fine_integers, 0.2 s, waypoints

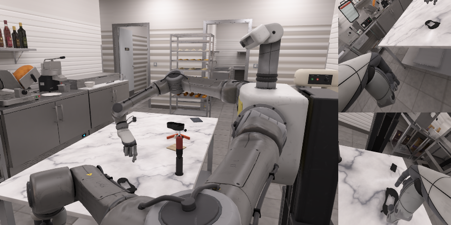R 650 -182 906, 6 -5 -100, -76 65 -8, 35, tips 14 17 125, 16 90 131, 7 47 80, -11 44 71. L 563 422 955, 0 0 -100, -82 57 0, 0, tips 22 -47 87, 19 -51 134, 7 -47 80, -11 -43 71. Base. Camera 133 826 1424, 28 -93 -24, -96 -29 0
64963,-18227,90582,-12967,28232,-1160,3537,1392,1697,12482,1617,8974,13141,671,4734,8015,-1086,4365,7121,56337,42164,95462,-14591,27782,0,0,2243,-4738,8697,1890,-5087,13426,686,-4688,8009,-1063,-4339,7091,0,0,0

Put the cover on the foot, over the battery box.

67570,-15716,87793,-11544,29001,-1968,2990,1392,1897,12182,1617,8074,12341,682,4703,7931,-1090,4371,7098,56352,42126,95516,-14584,27782,3,0,2270,-4834,8736,1834,-5195,13492,685,-4696,7951,-1063,-4303,7075,-3,61,2
